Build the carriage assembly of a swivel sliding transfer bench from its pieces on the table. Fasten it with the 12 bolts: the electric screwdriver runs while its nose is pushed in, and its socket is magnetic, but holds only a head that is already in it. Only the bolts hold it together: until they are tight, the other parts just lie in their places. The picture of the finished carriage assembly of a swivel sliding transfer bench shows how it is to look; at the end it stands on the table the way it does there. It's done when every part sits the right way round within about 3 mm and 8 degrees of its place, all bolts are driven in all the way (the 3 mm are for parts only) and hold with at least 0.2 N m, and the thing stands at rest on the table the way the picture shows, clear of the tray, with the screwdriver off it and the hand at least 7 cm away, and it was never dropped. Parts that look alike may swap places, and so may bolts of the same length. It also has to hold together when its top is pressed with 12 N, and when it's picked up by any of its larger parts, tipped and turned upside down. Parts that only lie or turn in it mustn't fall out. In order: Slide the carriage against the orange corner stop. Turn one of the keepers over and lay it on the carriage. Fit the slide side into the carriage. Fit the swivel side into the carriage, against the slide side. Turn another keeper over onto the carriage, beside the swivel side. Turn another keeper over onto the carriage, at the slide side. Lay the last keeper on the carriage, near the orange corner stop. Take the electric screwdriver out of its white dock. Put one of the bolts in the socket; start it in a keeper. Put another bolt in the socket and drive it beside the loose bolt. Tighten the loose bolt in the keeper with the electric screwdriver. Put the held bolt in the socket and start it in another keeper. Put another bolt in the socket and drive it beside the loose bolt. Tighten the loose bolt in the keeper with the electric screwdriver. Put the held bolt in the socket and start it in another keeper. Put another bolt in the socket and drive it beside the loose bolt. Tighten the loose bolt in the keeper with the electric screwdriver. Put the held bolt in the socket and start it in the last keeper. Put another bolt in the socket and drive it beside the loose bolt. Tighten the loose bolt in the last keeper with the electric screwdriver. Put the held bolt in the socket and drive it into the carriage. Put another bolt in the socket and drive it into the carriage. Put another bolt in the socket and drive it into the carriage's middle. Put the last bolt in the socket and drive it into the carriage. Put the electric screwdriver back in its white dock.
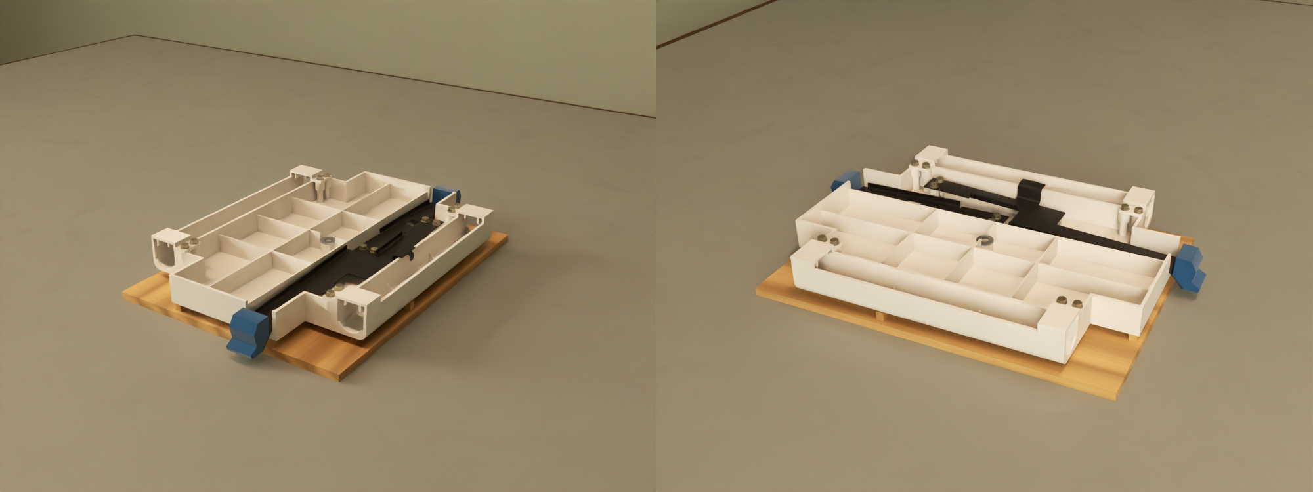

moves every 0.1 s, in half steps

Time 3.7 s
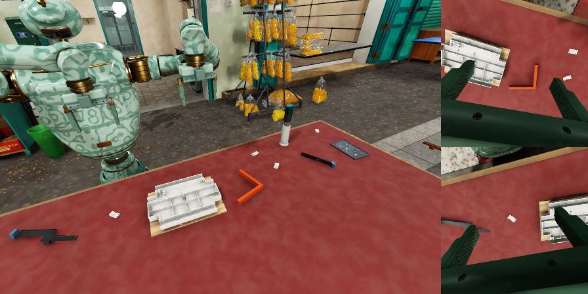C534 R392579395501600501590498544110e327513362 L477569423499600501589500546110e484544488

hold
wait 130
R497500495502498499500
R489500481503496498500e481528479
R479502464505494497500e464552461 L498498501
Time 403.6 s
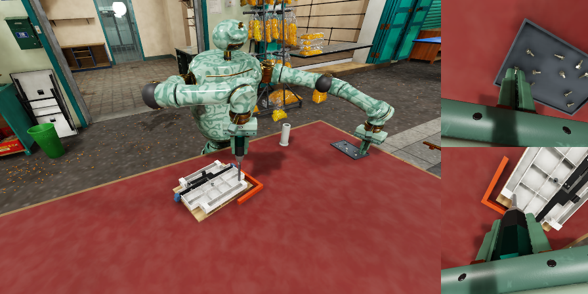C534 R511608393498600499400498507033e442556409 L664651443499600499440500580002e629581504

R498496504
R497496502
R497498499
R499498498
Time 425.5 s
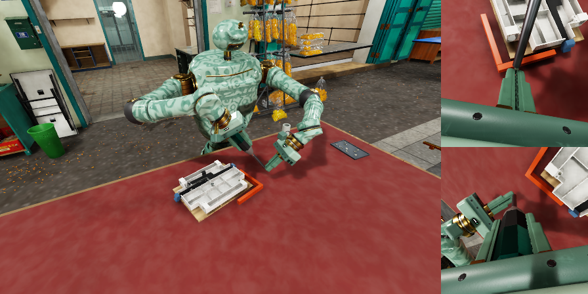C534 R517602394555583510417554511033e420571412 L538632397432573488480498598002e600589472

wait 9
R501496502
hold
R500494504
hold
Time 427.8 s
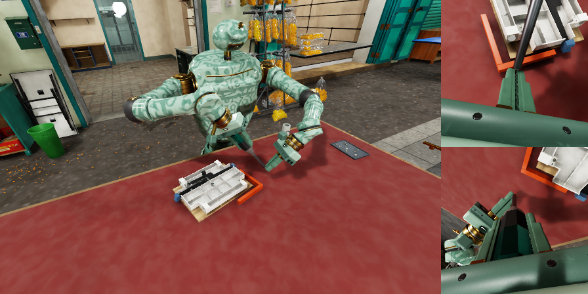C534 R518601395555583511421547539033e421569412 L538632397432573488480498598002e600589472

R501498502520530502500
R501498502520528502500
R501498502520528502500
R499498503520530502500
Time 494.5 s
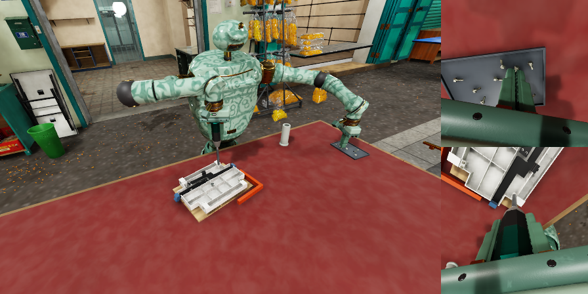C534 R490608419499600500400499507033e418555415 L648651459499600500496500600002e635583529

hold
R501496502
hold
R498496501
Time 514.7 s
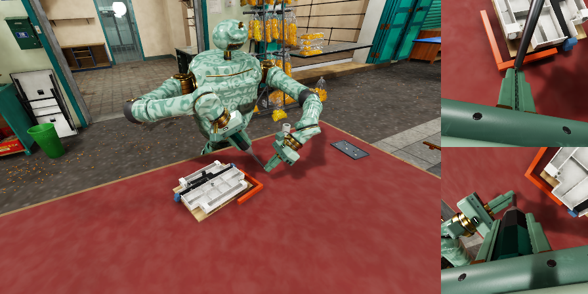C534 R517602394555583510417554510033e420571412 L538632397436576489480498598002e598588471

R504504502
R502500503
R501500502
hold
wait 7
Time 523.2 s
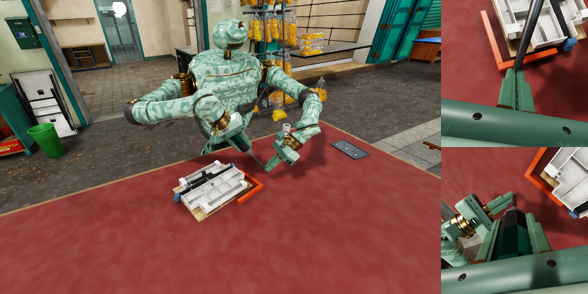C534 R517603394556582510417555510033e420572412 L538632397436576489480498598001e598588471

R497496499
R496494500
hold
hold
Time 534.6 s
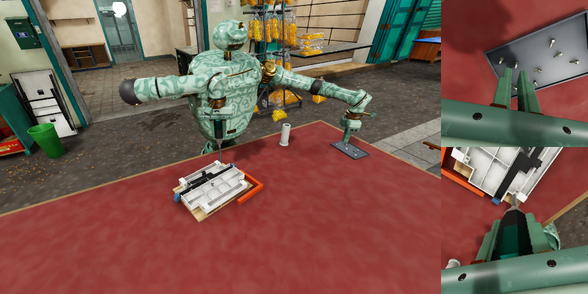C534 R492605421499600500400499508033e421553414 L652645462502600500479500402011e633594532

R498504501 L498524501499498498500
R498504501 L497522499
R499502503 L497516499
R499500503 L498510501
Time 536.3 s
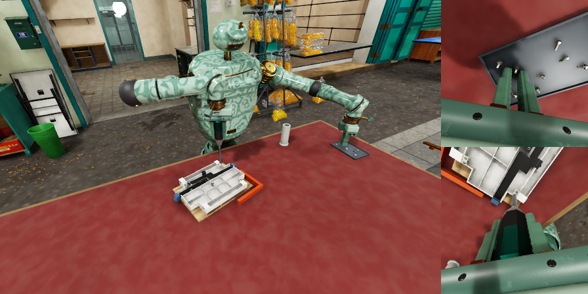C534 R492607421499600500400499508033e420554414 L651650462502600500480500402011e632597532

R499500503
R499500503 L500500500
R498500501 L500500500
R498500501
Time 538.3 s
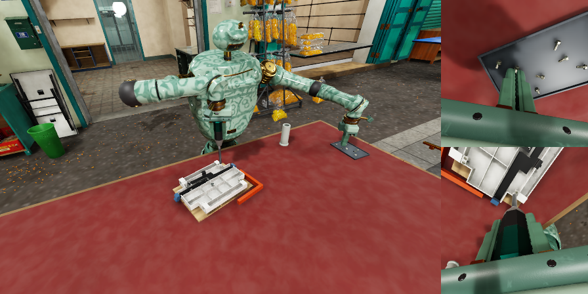C534 R492608421499600499400499508033e420555414 L651650462502600499480500402002e632597532

R500498500
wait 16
R498500501
R499504503
R501508502 L500498500
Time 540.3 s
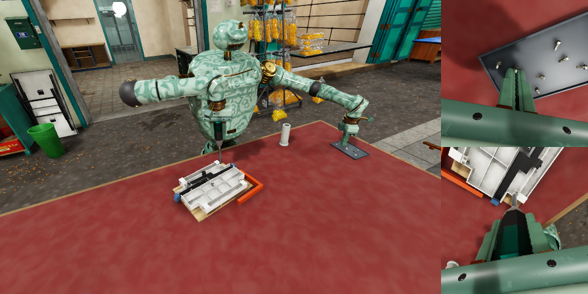C534 R492608421499600500400499508033e420555414 L651650462502600499480500402002e632597532

R500508500 L500488500
R499508498 L500472500500498500500
L487464494501490502500
R498506501 L466464485501476506500
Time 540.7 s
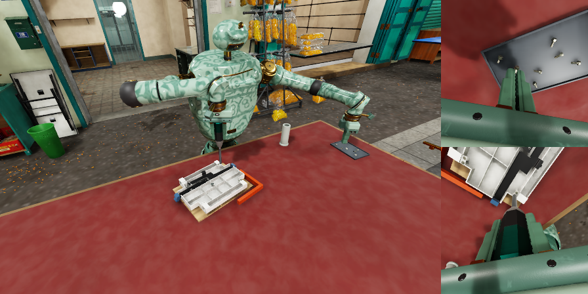C534 R492608421498600500400498508033e421555414 L651647462502600499481500402002e633595532

L439470475503460510500
R498506501 L418478469505446513500
L404486465507436517500
L401490465507434517500
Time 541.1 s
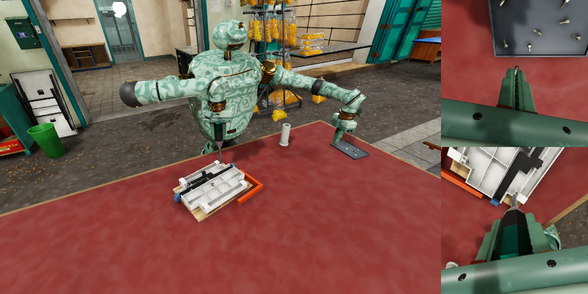C534 R492609421498600500400498508033e421555414 L634641455492600502522503403002e633593526

R500506500 L401488465509434516500
L401484465512434516500
R498506501 L405482463514434517500
R498506501 L404482458516434516500
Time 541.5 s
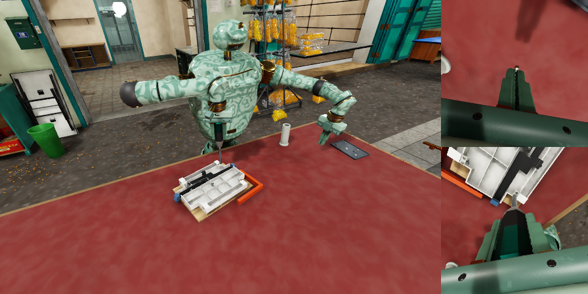C534 R492609421498600500400498508033e421555414 L612638447479598503566516426002e631591517

R500506500 L404484458518436515500
R501506502 L401484460521436516500
L401488460522436515500
R499506503 L405492460522438515500
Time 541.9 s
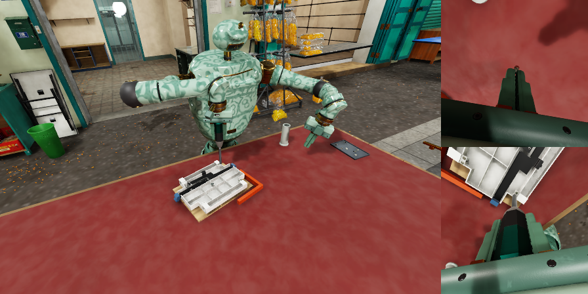C534 R492609421498600499400498508033e421555413 L590635438467594505589533470002e628589505

L408492461525438516500
L406490464528438516500
R498508501 L405488463529440514500
L403484459530440513500
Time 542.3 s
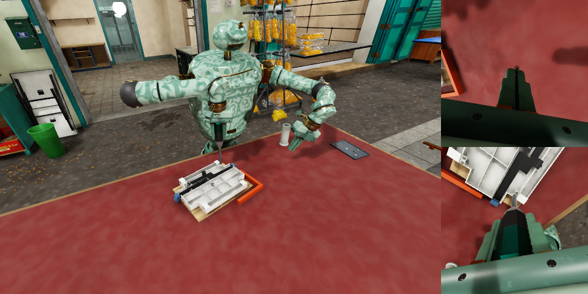C534 R492609421498600499400498508033e421556414 L569633430454589506587544521002e622588493

L402486457533442513500
R500506500 L400486458534442515500e453500446
L400486458536442514500
L405482463537444513500
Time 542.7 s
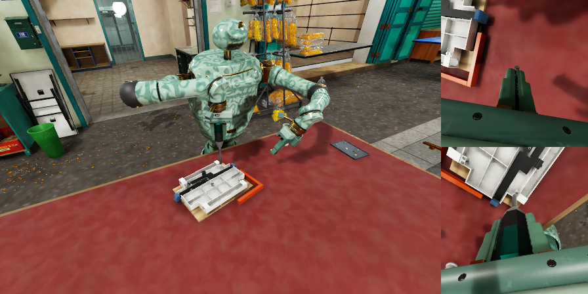C534 R492609421498600500400498508033e421555414 L547629421442581507563540566002e612587481

L406482464539446512500
L406482464542446513500
L407486466542448513500
L408486465542452513500
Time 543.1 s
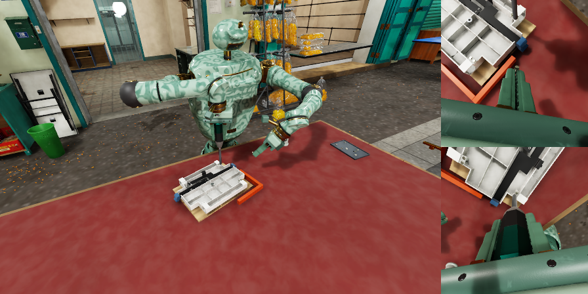C534 R492609421498600500400498508033e421555414 L526626413433573507528517595002e600584471

L420500470534462511500
L444522479522474506500
L464542490511486503500
L476556498504494502500
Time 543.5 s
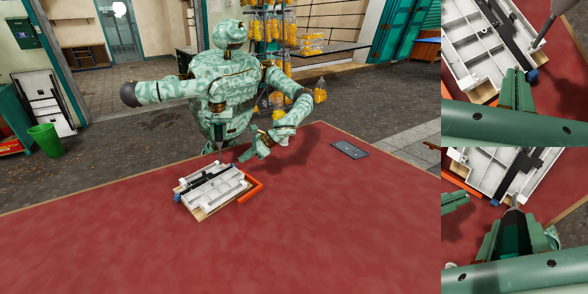C534 R492609421498600500400498507033e421556414 L513630408427569506507498600002e590587466

L484554500
L488542500
L496530500
L498522501
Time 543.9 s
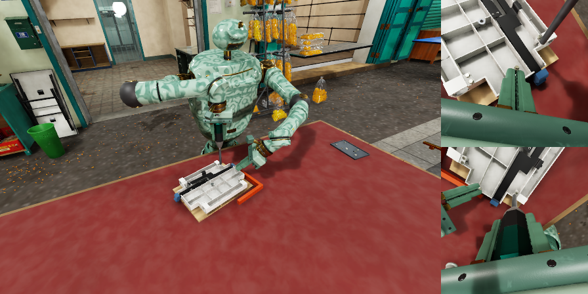C534 R492609421498600500400498507033e421555414 L510639408427568506506498600002e587593467

L500514500
L500510500
hold
L500510500
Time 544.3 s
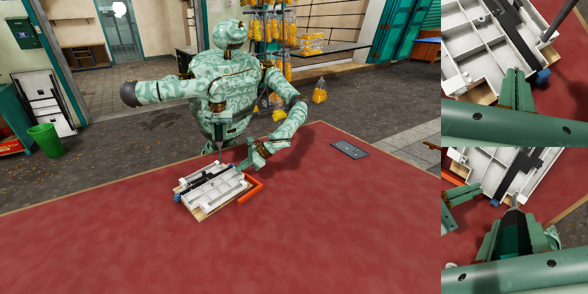C534 R492609421498600499400498507033e421555414 L510641408426568506506498600002e586594467

hold
hold
hold
hold
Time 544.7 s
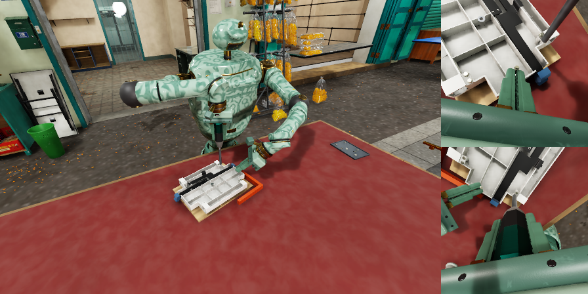C534 R492609421498600499400498507033e421556414 L510641408426567506506498600002e586594467

hold
R500502500
R498498501
R498492501
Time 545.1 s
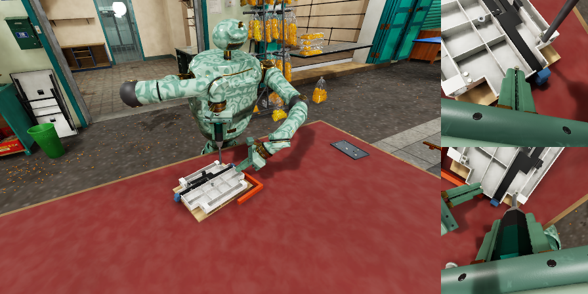C534 R492609421498600499400498507033e421555414 L510641408426567506506498600002e586594467

R498488501
R498484501
R498480501
R495488496
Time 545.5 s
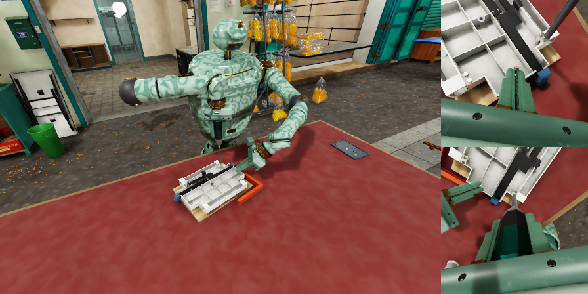C534 R492606421498600500400498508033e420554414 L510641408426568506506498600002e586594467

R493494492
R492498493
R493500495
R495506496
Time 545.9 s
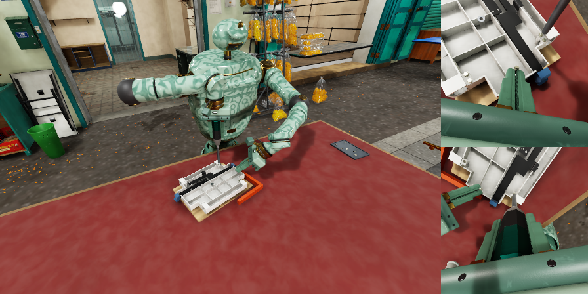C534 R490606420498600500400498508033e419554415 L510641408426568506506498600002e586594467

R496508498
R499508498
R501506497
R500508500
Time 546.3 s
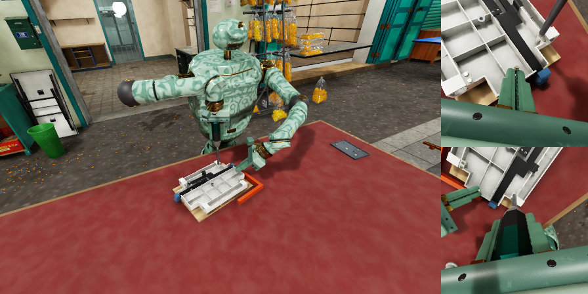C534 R490607419498600500400498508033e419555415 L510641408426568506506498600002e586594467

R500510500
R500510500
R499512498
R499512498
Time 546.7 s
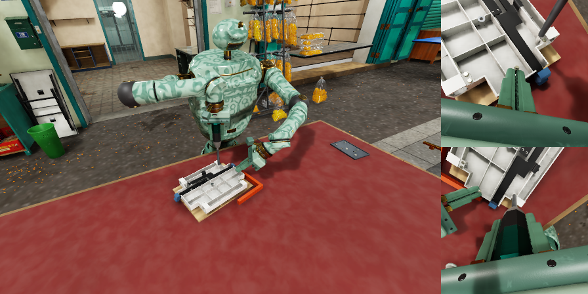C534 R490609419499600500400499508033e418556414 L510641408426567506506498600002e586594467

R500508500
R500508500
hold
hold
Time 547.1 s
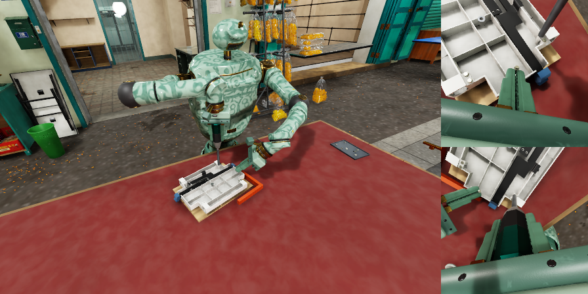C534 R490609419498600499400498508033e419556414 L510641408426567506506498600002e586594467

R497508499
hold
hold
R499508498
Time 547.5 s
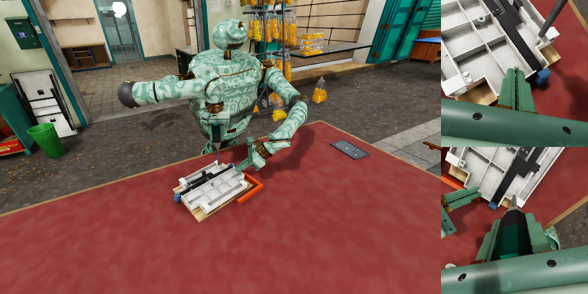C534 R490609419499600500400499508033e418556414 L510641408426567506506498600002e586594467

hold
hold
hold
hold
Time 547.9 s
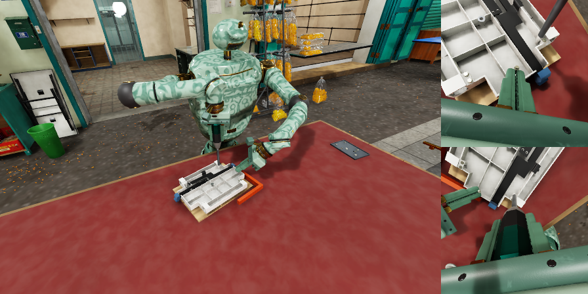C534 R490609419499600500400499508033e418556414 L510641408426567506506498600002e586594467

hold
hold
hold
hold
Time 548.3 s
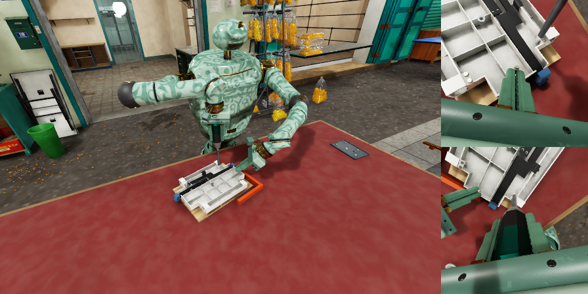C534 R490609419499600500400499508033e418556414 L510641408426567506506498600002e586594467

hold
hold
hold
hold
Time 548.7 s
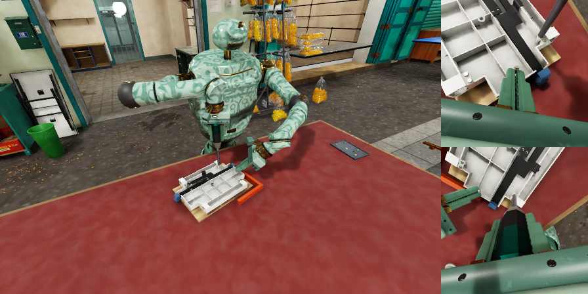C534 R490609419499600500400499507033e418556414 L510641408426567506506498600002e586594467

hold
hold
hold
hold
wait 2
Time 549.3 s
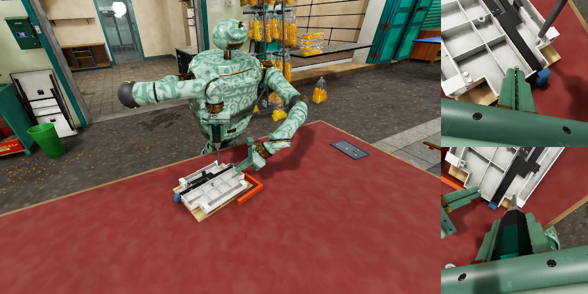C534 R490609419499600500400499508033e418556414 L510641408426567506506498600002e586594467

hold
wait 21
R497504499
R498498501
R497488499
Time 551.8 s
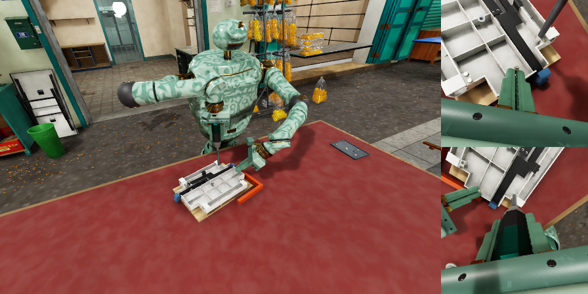C534 R490608419499600499400499508033e418556415 L510641408426567506506498600002e586594467

R499476498
R499462498 L502506499
R500456500 L502500499
R502466499 L502484499
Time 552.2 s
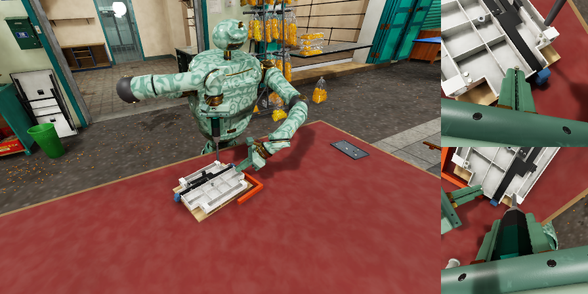C534 R490601419498600500400498508033e418552415 L510640408427568506506498600002e586594467

R504480495501500497500 L503462498
R516488484502500487500 L515454494501496497500
R528488468504500475500 L532458488500492496500
R542482448506500462500 L558472480500486493500
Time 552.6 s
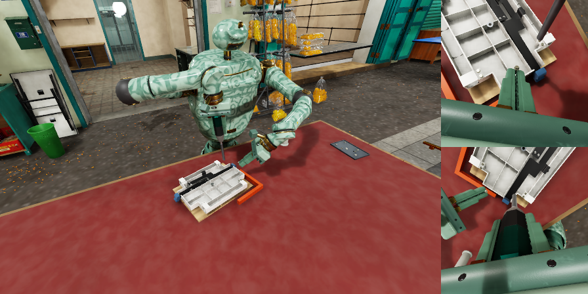C534 R493599415508600502401508508033e417554415 L513632406428570503503498600002e590588466

R555476431507500452500e483540498 L579490473502480492500
R560474424508500449500 L587500471502478492500e537484516
R560474424506500450500 L586504469499478491500
R551486441504500459500 L569502476498482492500
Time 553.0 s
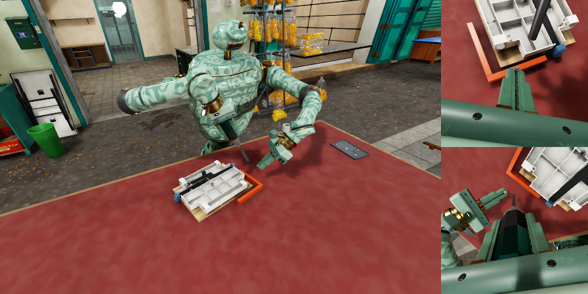C534 R508594398546589509411545509033e416562414 L534632399434574491485498599002e598584470

R543502462504502470500 L546504483500486496500
R529510479502502483500 L525502490
R516512495 L508500498499498498500
R506508503
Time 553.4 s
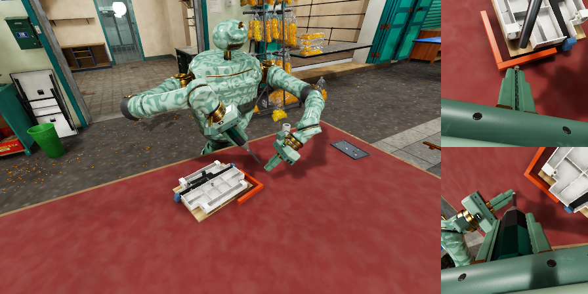C534 R514596394555583509416554510033e418568413 L539632397435575488480499598002e600584471

hold
hold
hold
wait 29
R501500502
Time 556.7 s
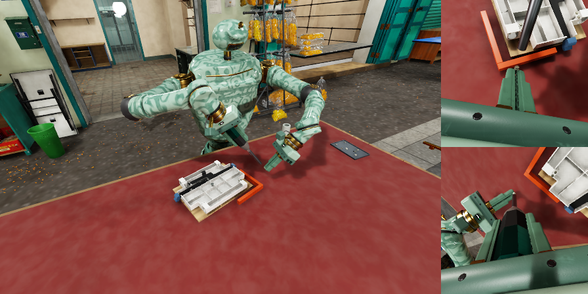C534 R514597394555583509416554510033e418568413 L538632397436575488480499598002e600584471

R505506504
R508510507
R510512506
R512512505
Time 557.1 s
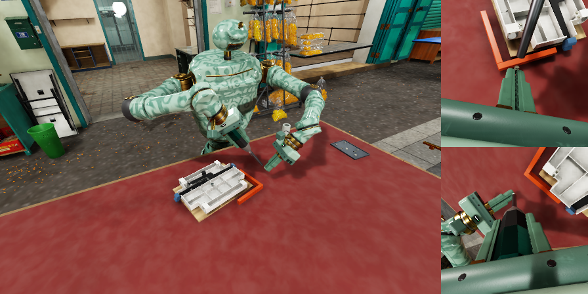C534 R515599395555583509416554510033e419569413 L538632397436575488480499598002e600584471

R514512504
R508510502 L501496502
R503506501
R501500502
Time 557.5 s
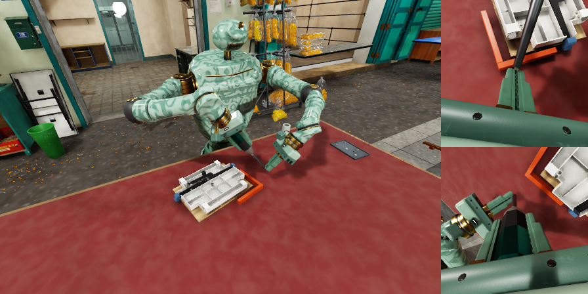C534 R518602395555583509416554510033e420570412 L539632397436576488480499598002e600584471

R502500503 L498498501
hold
hold
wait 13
R504496502
